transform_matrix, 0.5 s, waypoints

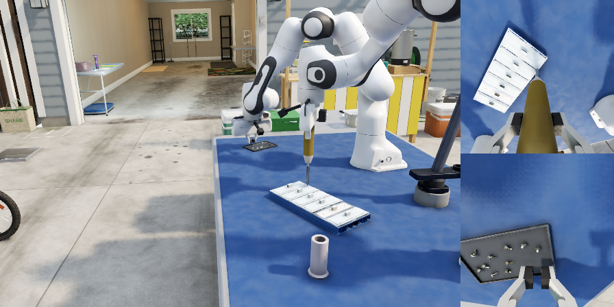R 518 -638 804, 0 0 -100, 95 32 0, 9. L 381 -124 977, 0 -1 -100, -41 -91 1, 35. Camera 710 1047 1322, -5 -94 -33, -100 6 -3
right matrix: -0.316 0.949 0.004 0.518 0.949 0.316 0.004 -0.638 0.002 0.005 -1.000 0.804; gripper: 0.009
left matrix: 0.913 -0.408 -0.005 0.381 -0.408 -0.913 -0.006 -0.124 -0.002 0.008 -1.000 0.977; gripper: 0.035

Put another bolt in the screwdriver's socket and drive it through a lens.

right matrix: -0.316 0.949 0.006 0.519 0.949 0.316 0.007 -0.638 0.005 0.008 -1.000 0.803
left matrix: 0.916 -0.401 -0.003 0.381 -0.401 -0.916 -0.001 -0.124 -0.003 0.002 -1.000 0.976; gripper: 0.025
